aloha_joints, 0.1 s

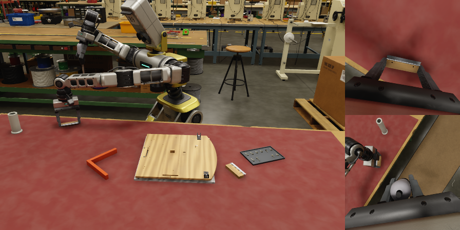R joints 125 49 -78 111 -77 105 -115, 398 -190 292, 43 -1 -90, 0 -100 0, 33. L joints 94 -6 -101 40 -78 86 -61, 560 -17 16, -1 0 -100, 96 -28 -1, 79. Torso joints 236. Base. Camera 938 1259 628, -57 -71 -42, -78 63 0
[1.635, -0.106, -1.771, 0.692, -1.365, 1.494, -1.071, 0.72, 2.176, 0.848, -1.367, 1.943, -1.347, 1.837, -2.003, 0.30, 0.236, 0.000, 0.000, 0.000]

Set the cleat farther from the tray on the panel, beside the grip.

[1.662, -0.098, -1.760, 0.705, -1.356, 1.518, -1.065, 0.63, 2.178, 0.847, -1.366, 1.942, -1.346, 1.839, -2.002, 0.21, 0.236, 0.000, 0.000, 0.000]
